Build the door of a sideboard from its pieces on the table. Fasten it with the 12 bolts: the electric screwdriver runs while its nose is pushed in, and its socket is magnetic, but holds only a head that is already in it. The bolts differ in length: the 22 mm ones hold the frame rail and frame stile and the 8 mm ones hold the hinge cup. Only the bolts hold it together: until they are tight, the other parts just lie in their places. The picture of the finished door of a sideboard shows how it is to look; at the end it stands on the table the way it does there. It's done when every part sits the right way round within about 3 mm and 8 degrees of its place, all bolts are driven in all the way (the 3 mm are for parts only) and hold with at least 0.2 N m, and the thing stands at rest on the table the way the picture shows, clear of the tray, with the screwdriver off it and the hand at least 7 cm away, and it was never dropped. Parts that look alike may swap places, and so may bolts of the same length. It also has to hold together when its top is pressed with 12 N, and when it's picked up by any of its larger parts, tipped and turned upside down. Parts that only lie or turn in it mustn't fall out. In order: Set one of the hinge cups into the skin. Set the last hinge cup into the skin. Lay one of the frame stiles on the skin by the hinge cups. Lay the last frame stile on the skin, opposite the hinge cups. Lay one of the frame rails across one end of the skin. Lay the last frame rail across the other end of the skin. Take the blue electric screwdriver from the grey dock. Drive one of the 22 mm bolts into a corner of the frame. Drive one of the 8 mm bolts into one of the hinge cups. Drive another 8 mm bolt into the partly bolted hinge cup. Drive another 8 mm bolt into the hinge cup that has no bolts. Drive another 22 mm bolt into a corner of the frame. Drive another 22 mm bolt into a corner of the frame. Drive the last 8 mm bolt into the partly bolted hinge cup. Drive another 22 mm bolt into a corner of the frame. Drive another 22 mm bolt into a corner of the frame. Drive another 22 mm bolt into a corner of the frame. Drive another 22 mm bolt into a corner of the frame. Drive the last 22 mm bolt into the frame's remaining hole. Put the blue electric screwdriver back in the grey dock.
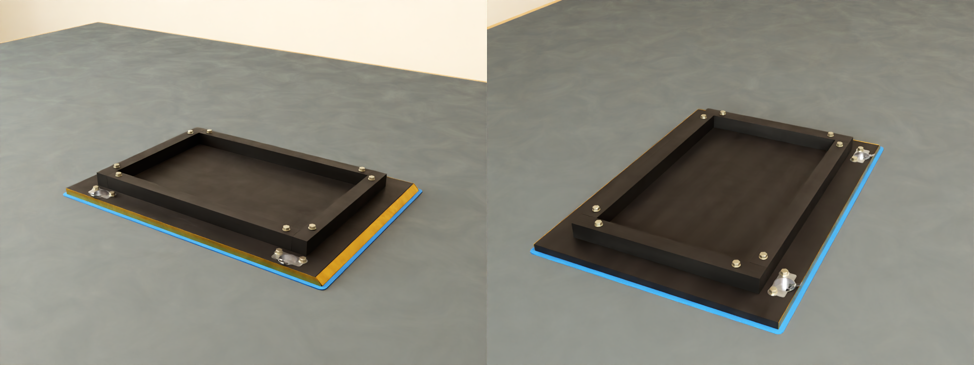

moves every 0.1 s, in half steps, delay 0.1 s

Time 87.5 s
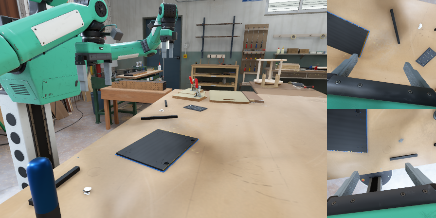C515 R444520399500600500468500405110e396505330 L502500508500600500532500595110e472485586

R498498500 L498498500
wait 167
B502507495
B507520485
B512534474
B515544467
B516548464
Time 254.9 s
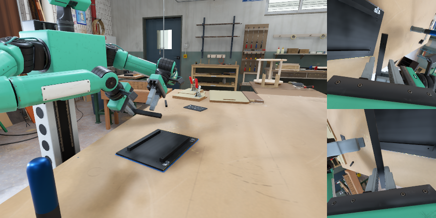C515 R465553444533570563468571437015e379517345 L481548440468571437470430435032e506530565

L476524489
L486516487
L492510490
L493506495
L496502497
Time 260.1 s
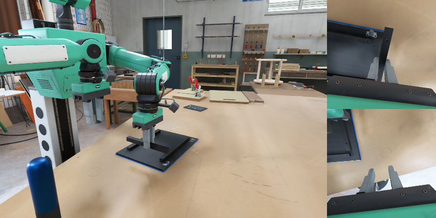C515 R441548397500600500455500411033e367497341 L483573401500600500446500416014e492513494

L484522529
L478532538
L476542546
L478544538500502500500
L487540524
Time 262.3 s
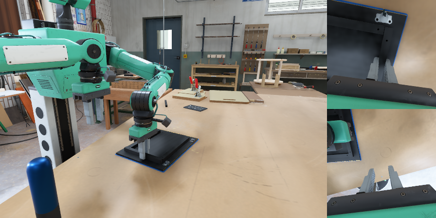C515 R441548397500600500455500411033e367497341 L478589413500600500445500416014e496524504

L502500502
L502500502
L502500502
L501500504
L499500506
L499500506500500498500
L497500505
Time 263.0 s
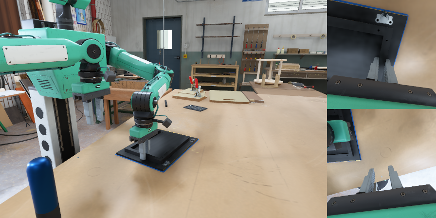C515 R441548397500600500455500411033e367497341 L478590413500600500445500416014e496524504

L495502503
hold
L496500501
L498502500
hold
L500502500
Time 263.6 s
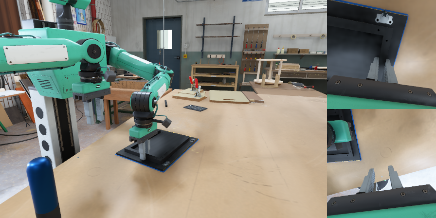C515 R441548397500600500455500411033e367497341 L478590413500600501445501416014e495524503

L500502502
hold
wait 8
L500502502498500500514
L500502502498500500513
hold
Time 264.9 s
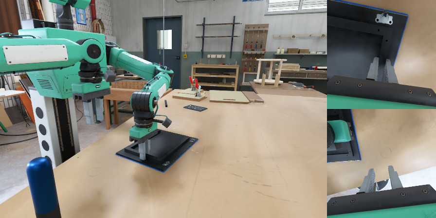C515 R441548397500600500455500411033e367497341 L478590412500600500445500416025e496524504

hold
L499500504
L499494504
L499484504
L500472502
L500452502500500500509e505472495
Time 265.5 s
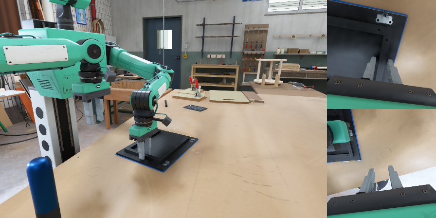C515 R441548397500600500455500411033e367497341 L478588413500600500445500416027e496523504

L498424502
L498410502500500500509
L499418504
L499434504
L500458502
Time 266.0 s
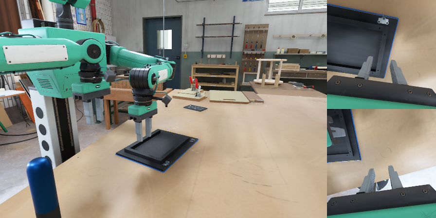C515 R441548397500600500455500411033e367496341 L478568413500600500445500416041e499514504

L500478502
L500490502
L500496502500500500505
hold
hold
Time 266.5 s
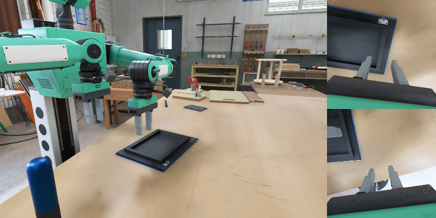C515 R441548397500600500455500411033e367496341 L478564413500600500445500416046e499511504

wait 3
L499498504500500500503
hold
L500498502500500500495
hold
hold
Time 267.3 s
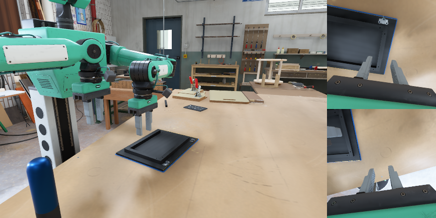C515 R441548397500600500455500411033e367496341 L478564413500600500445500416044e499511504

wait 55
L499498504500498500500
L500498512500492500500
L504498521500486500500
L513498539498472500500e518500534
L519500559500456500500
L523502578500440500500
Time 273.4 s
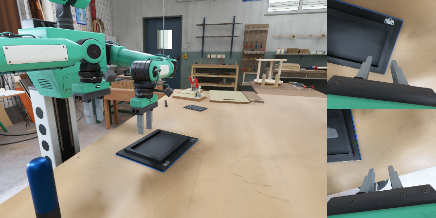C515 R441548397500600500455500411033e367497341 L480564417500600500456500410044e501511508

L526502593500428500500
L529502602500424500500
L530504604500422500500
L529504602502422500500e515510597
L527504601502422500500
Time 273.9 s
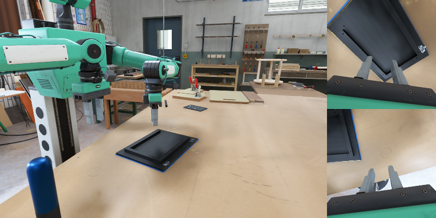C515 R441548397500600500455500411033e367497341 L488565442501600499522499402044e509515533

L527504599502422500500
L529504598500424500500
L529504600500424500500
L529506602502422500500
L529508602502422500500
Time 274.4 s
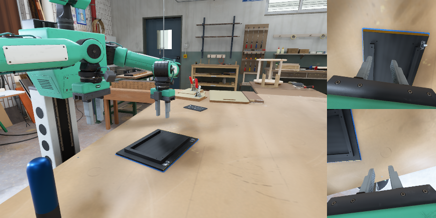C515 R441548397500600500455500411033e366497341 L496566469501600500582499443044e510518561

L531508602500422500500e476496601
L527506597500424500500
L525506597500424500500
L519506598500422500500
L513502600500422500500
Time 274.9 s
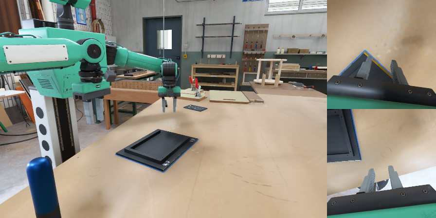C515 R441548397500600500455500411033e366497341 L505569496500600500599500514044e503517589

L500500602500422500500
L488500600500424500503
L478502598500424502500
L474504599500422502496
L468506598502422500500
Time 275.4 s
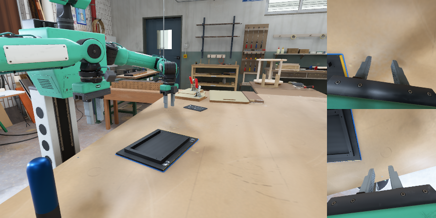C515 R441548397500600500455500411033e366497341 L505569524500600499563500578047e488512615

L467506595502424500500
L462506596500422500500
L458504596500422500500
L458504598500424500500
L460502596500424500500e403434548
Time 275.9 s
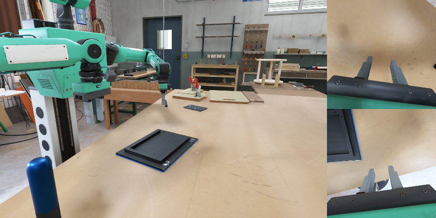C515 R441548397500600500455500411033e367497341 L496571551501600500493500600043e465498637

L466502597500422502503
L468502598500422502500e404438530
L468502598500424500495
L466508597500424500500
L464508597502422500500
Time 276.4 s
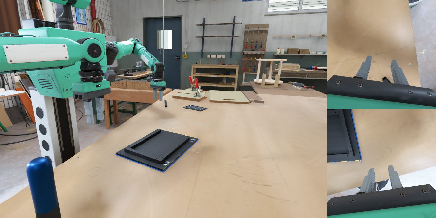C515 R441547397500600500455500411033e367496341 L488572578500600499427501568041e438479647

L467502593502426500500e418458500
L469502582500436500500
L472502568500446500500
L478502549500462500500
L486500530500476500500
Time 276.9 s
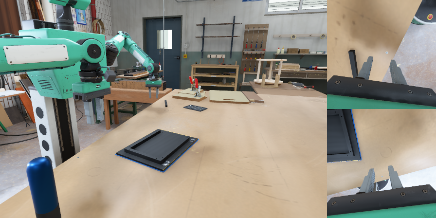C515 R441547397500600500455500411033e367497341 L480574602500600500400500509041e417467648

L493498513
L497498504
hold
hold
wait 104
L502500500500498500503
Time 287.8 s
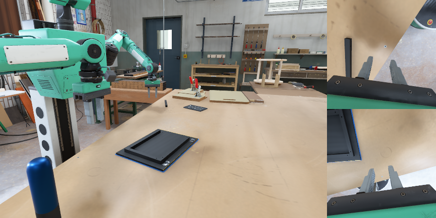C515 R441548397500600500455500411033e367497341 L478575606500600500400500499041e414465647

L510502502
L524508505500500498494
L539514510
L555520513500500500493
L571526514e560542506
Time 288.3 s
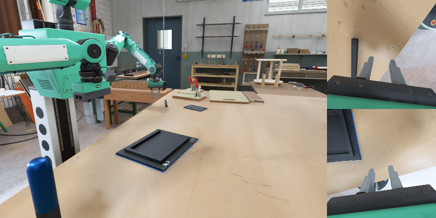C515 R441548397500600500455500411033e367497341 L485577608501600500400501498036e419468648

L575530515502500500500
L575534515
L555532511
L525526505
L505520503500500498503
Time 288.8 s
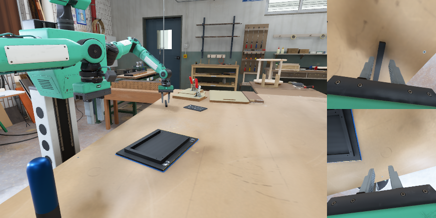C515 R441548397500600500455500411033e367497341 L503586611499600500400499498036e435478648

L498516500
L498514500500500498495
L498508500
L498502500
hold
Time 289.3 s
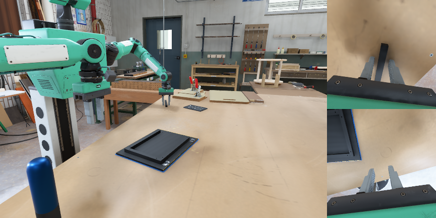C515 R441548397500600500455500411033e367497341 L504590611501600500400501498034e438480647

L498498500
L498498500500500500466
hold
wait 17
R500500502500504500500 L498494500
R505500507502512500500 L498488500
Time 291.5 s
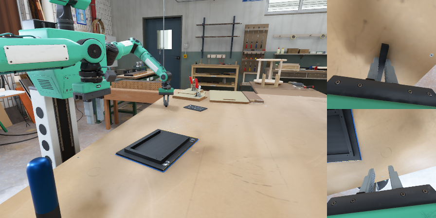C515 R441548397500600500455500411033e367497341 L504591611500600500400501498014e438480647

R513498517504524501500 L498478500
R525496527508540500500 L498464500
R535496540512556502500 L497454495
R543498549513570505500 L496448487500502500500e479494504
R549498553515576505500 L493454466496510501500
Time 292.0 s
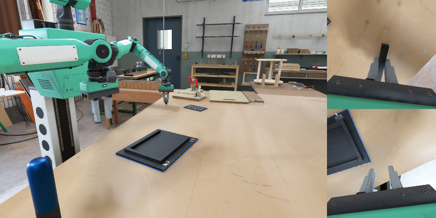C515 R447547403499600506430504429033e374498342 L503583611501600500400501498014e434477648

R550496555515578507500 L485464432486520499500
R550496557516580511504e559502520 L480474406480528498500
R550496557516580513500 L480480394478532498500e512516500
R550494557515578515500e556504524 L479484390478534496500
R552492557515578517497 L477484391479532494500e519524498
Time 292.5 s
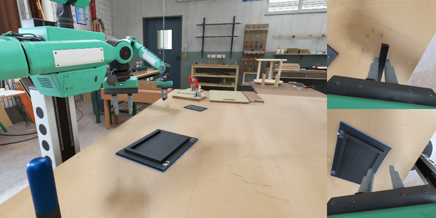C515 R462547419500598520400500497037e391500347 L500574591500599487402503518014e433478648

R552490557516578520500e554502527 L476482393479532494500
R552494555516578524500 L478482394477532493500e529528496
R552492555516578524500e551500529 L481480390477532491500
R548496556517576526500 L481482390478530489500
R550490557517574528500 L479478390478530487500
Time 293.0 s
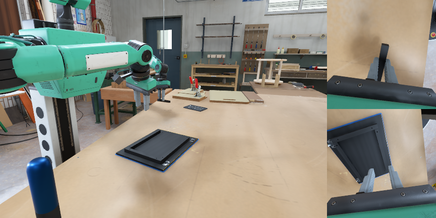C515 R477545434500594535427476564034e407501354 L494570561499595468412515546014e440485647

R550492557516572532505 L479480390478530487500
R547494552514566531500 L479482390478528485500
R540496543511556527500 L477484389477528483500
R529496530508542520497 L475482389477528483500
R516494520506526511500 L473480389479526484500
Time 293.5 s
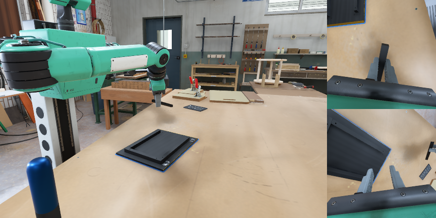C515 R491544449501588547488453588039e419502363 L488566531499586449431536563014e456493642

R506496509505514505500 L475482391479526482500e574536456
R500498502502506502500 L475484391478526479500
R498500500 L476484393478524479500e575544444
L478482394478522479500
R498496500 L480478394478522477500
